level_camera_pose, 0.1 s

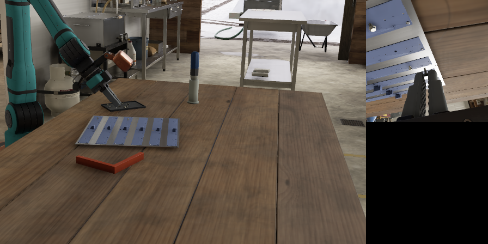R -219 441 1689, 65 76 -5, 8 0 100, 6. Base. Camera 502, 1 29 96, 100 -3 0
R445610672565576495508500600006 B500500500

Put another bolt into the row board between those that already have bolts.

R443612664576565497504500600000
